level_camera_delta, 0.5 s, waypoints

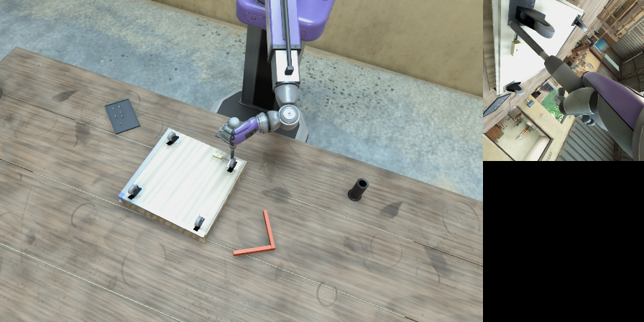R -31 916 702, -90 5 44, -42 19 -89, 0, tips 35 65 102, 19 32 74, 6 29 74, -8 26 69, -20 27 70. Base. Camera 1107, 5 85 53, 100 -5 0

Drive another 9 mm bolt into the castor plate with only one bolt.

R499488502499500501501t499501499i501499498m500500501r500503483l503500480 B500500500
